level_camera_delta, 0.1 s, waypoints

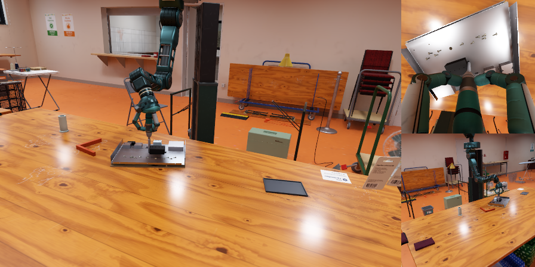R -213 376 1057, 1 100 0, -69 1 72, 24, tips 0 -20 136, 18 11 136, -17 10 136. Base. Camera 494, 2 34 94, 100 -5 0

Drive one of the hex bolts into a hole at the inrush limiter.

R500502500500499500486t500510495i477494483m522489482 B500500500
